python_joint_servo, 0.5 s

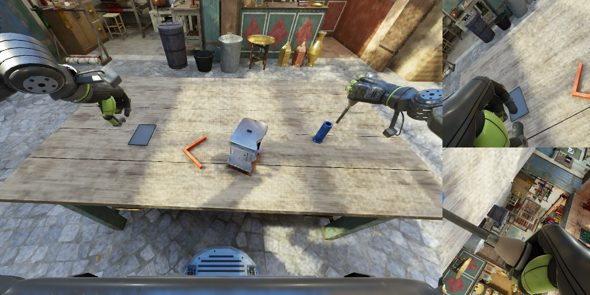R joints 73 71 -73 68 143 -26 -145, 659 -509 261, 91 -31 -27, 31 95 -6, 0, tips 16 42 123, 22 49 125, 6 43 122, -12 47 121, -27 46 108. L joints 137 67 -123 122 80 -68 56, 453 278 282, 0 0 -100, -100 -1 0, 5, tips 18 -33 107, 18 -61 108, 6 -44 74, -10 -40 66, -21 -39 60. Torso joints 376. Base. Head 0 50. Camera 99 -1 581, 64 0 -77, 0 -100 0
right.servo_j([1.276, 1.231, -1.277, 1.191, 2.498, -0.449, -2.531])
right.gripper.move(0.000)
right.move_thumb(0.016, 0.042, 0.123)
right.move_index(0.022, 0.049, 0.125)
right.move_middle(0.006, 0.043, 0.122)
right.move_ring(-0.012, 0.047, 0.121)
right.move_little(-0.027, 0.046, 0.108)
left.servo_j([2.387, 1.170, -2.149, 2.130, 1.390, -1.183, 0.980])
left.gripper.move(0.005)
left.move_thumb(0.018, -0.033, 0.107)
left.move_index(0.018, -0.061, 0.108)
left.move_middle(0.006, -0.044, 0.074)
left.move_ring(-0.010, -0.040, 0.066)
left.move_little(-0.021, -0.039, 0.060)
torso.move(0.376)
base.move(0.000, 0.000, 0.000)
head.move(0.001, 0.872)

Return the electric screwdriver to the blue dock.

right.servo_j([1.280, 1.159, -1.304, 1.152, 2.430, -0.380, -2.473])
right.move_thumb(0.017, 0.065, 0.113)
right.move_index(0.018, 0.026, 0.113)
right.move_middle(0.005, 0.040, 0.120)
right.move_little(-0.027, 0.045, 0.107)
left.servo_j([2.388, 1.171, -2.149, 2.132, 1.390, -1.184, 0.981])
left.move_thumb(0.018, -0.033, 0.106)
left.move_index(0.019, -0.061, 0.108)
